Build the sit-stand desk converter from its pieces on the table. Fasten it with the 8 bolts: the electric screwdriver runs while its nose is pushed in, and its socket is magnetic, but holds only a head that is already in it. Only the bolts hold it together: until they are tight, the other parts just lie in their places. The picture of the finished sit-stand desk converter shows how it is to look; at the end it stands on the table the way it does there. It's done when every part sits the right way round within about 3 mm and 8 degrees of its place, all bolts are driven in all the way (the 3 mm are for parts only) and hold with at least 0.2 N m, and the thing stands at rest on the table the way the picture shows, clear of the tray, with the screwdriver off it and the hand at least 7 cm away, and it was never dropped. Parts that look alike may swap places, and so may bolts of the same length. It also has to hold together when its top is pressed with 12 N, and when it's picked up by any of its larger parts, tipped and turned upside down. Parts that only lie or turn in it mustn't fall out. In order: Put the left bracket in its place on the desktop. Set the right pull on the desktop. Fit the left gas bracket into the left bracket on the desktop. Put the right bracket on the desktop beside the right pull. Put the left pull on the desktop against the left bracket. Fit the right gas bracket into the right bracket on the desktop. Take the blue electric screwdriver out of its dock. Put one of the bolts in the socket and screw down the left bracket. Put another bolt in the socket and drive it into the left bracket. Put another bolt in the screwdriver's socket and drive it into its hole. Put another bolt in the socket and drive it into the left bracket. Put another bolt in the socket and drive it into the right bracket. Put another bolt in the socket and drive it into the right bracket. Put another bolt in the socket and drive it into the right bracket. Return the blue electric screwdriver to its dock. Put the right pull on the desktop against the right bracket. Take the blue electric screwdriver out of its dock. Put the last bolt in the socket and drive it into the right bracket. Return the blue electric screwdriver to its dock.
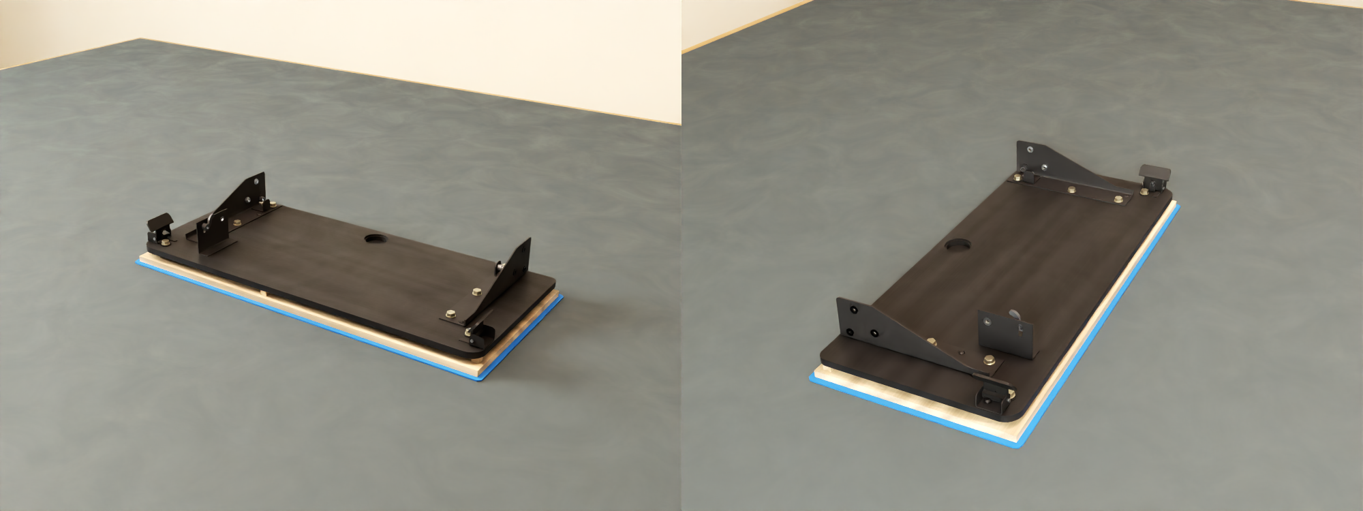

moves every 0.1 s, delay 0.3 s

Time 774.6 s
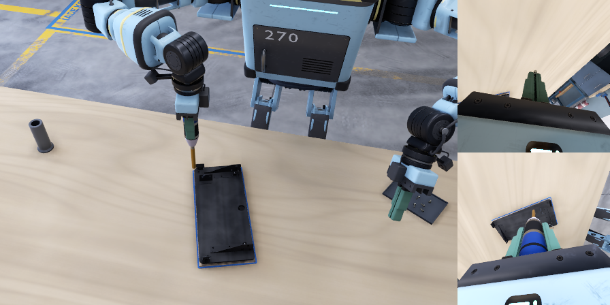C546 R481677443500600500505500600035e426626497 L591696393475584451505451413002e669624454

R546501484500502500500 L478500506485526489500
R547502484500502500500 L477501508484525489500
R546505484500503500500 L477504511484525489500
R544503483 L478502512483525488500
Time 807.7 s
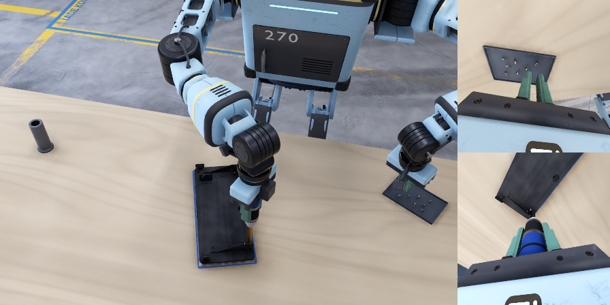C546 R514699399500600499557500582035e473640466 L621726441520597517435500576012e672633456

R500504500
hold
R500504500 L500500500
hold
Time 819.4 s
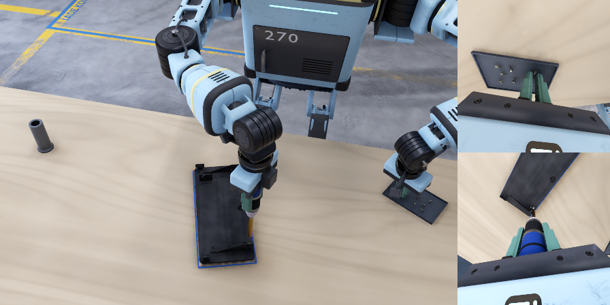C546 R514689400500600499557500582035e472636465 L622734442519597517435500576008e670636455

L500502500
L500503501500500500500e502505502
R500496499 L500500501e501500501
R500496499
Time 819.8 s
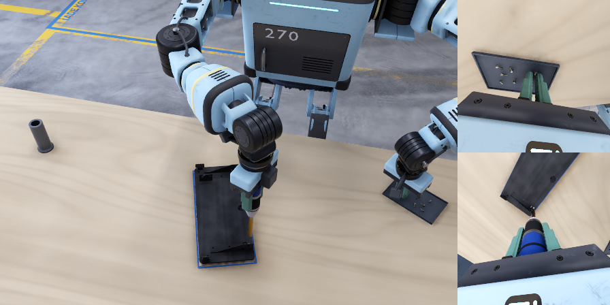C546 R514689400500600499557500582035e473634466 L622734441519597517435500576008e670638456

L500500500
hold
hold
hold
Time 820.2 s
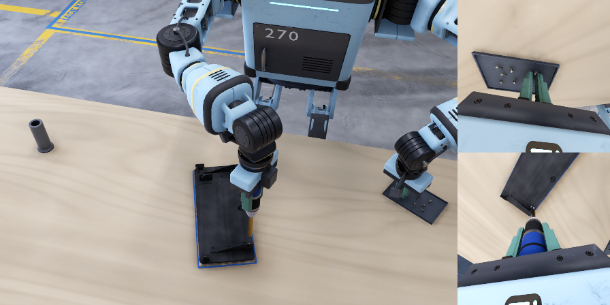C546 R514689399500600499557500582035e473634466 L622734441519597517435500576008e670638456

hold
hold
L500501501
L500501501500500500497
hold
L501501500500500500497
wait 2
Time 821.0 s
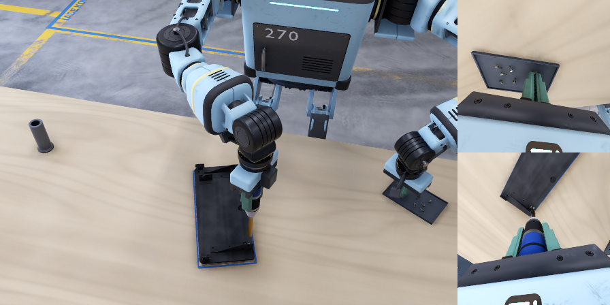C546 R514689399500600499557500582035e473634466 L622734441519597517435500576002e670638456

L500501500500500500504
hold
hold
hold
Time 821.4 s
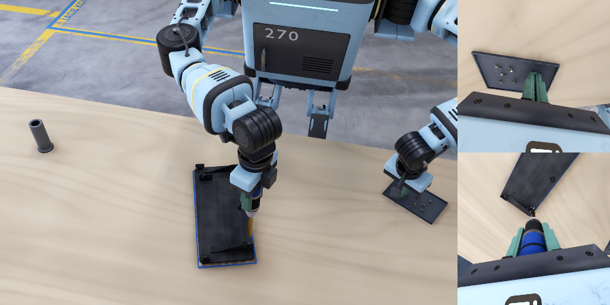C546 R514689399500600499557500582035e473634466 L622734441519597517435500576002e670638456

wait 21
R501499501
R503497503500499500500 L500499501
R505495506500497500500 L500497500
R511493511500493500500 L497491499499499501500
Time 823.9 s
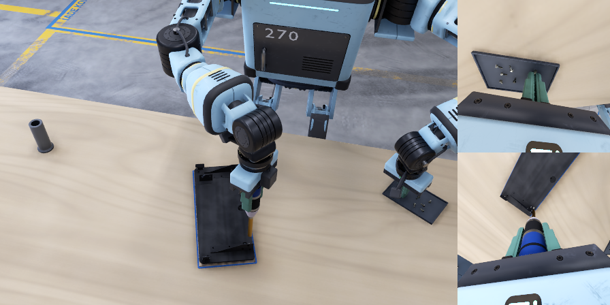C546 R514689400500600499557500582035e473634466 L622734441519597517435500576002e670638456

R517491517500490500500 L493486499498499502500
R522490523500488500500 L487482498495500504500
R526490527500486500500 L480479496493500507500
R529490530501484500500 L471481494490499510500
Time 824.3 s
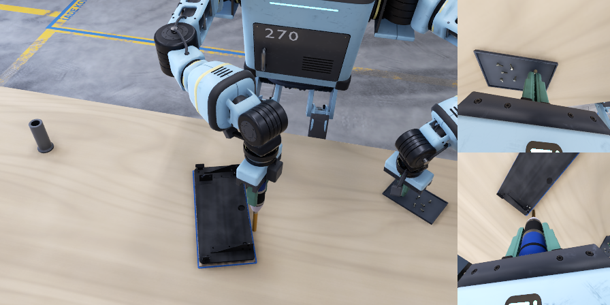C546 R518687403500600499550500586035e472634466 L621732441518597516434500575002e671637456

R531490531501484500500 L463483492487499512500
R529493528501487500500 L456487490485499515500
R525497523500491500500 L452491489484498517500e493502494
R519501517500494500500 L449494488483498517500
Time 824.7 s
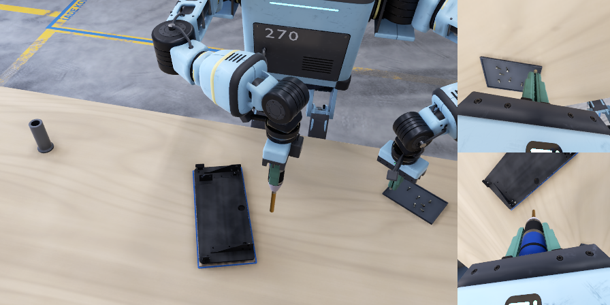C546 R529683415500600500530500595035e471633466 L610723439506600503433502575002e673634458

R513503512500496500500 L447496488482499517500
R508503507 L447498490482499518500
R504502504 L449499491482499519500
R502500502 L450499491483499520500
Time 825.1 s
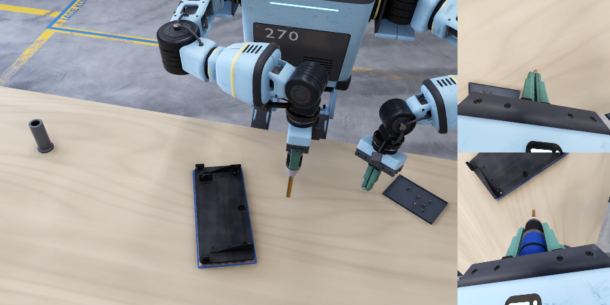C546 R539682425500600500517500598035e474632466 L589719434483596479431504572002e670636455

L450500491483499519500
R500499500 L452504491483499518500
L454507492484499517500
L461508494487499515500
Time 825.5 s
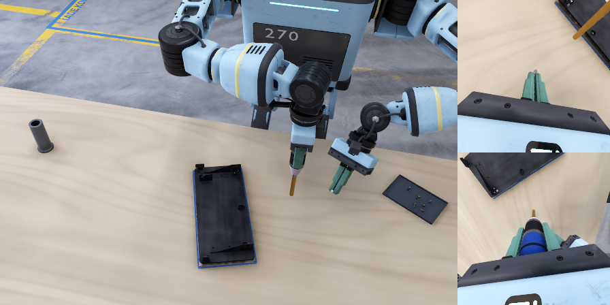C546 R541683426500600500516500599035e474633465 L567719430458579455429502570002e663647451

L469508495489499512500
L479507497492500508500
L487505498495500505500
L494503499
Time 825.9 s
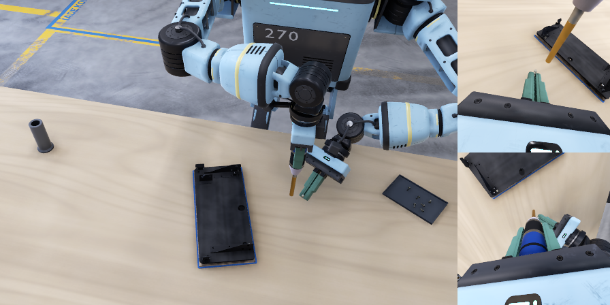C546 R541683426500600500517500599035e474633465 L548721427443556440428500569002e653664451

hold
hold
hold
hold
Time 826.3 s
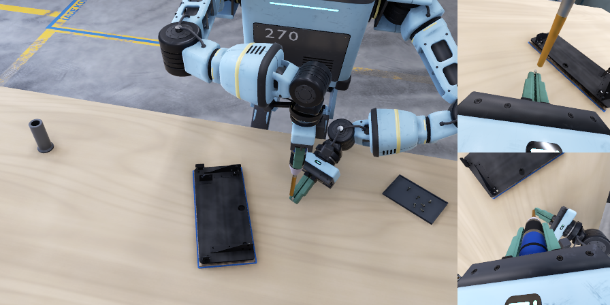C546 R541683426500600500517500599035e474633465 L543723426440548437427499569002e648671453

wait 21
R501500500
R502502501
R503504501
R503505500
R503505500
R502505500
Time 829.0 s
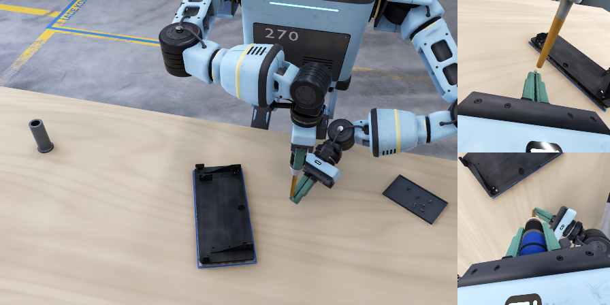C546 R542685426500600500517500599035e475634465 L543723426440548437427499569002e648671453

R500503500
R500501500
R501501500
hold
